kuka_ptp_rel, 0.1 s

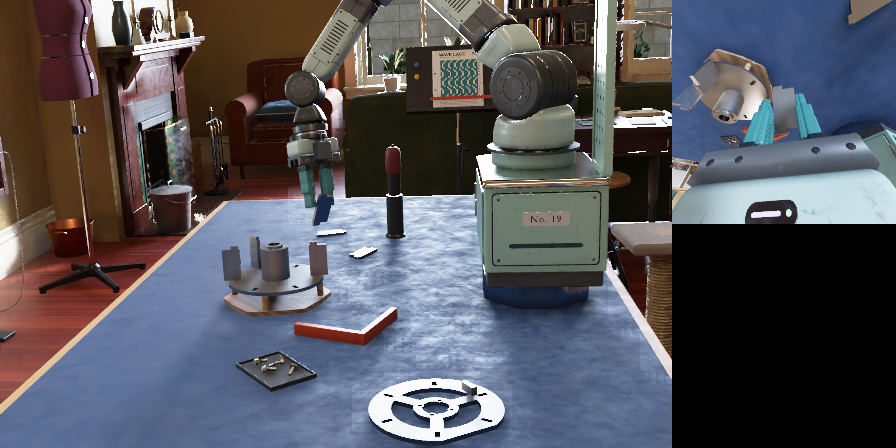R joints 42 45 32 110 -17 41 -134, 412 -117 158, -10 23 -97, -75 -65 -7, 32. Camera 162 1527 528, 13 -96 -25, -99 -12 -5

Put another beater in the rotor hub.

PTP_REL {A1 -2.41, A2 3.98, A3 0.92, A4 -5.33, A5 -1.04, A6 5.17, A7 -3.18}
GRIP(0.0)
